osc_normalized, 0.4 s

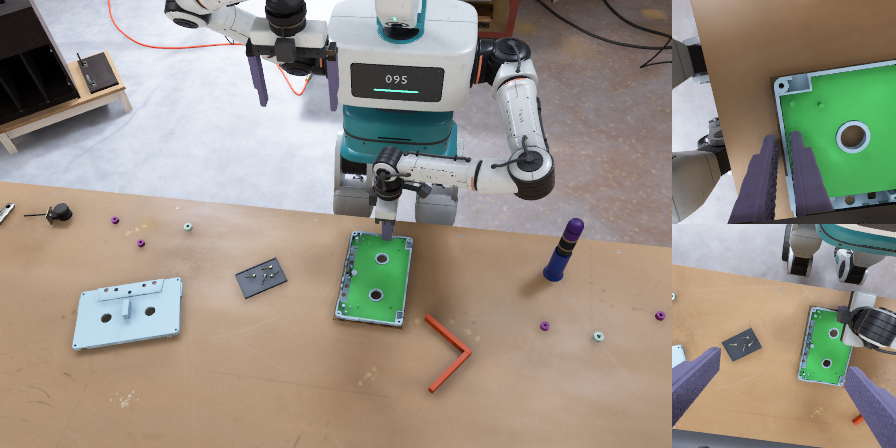R 329 -175 486, 0 0 -100, 0 100 0, 128. L 294 3 33, 0 0 -100, 100 -2 0, 14. Base. Camera 1151 72 1210, -59 -14 -80, -16 99 -5

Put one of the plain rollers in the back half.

[0.000, 0.000, 0.000, 0.000, 0.000, 0.000, -1.00, 0.060, 0.116, 0.326, -0.005, -0.005, 0.101, 0.70, 0.000, 0.000, 0.000]
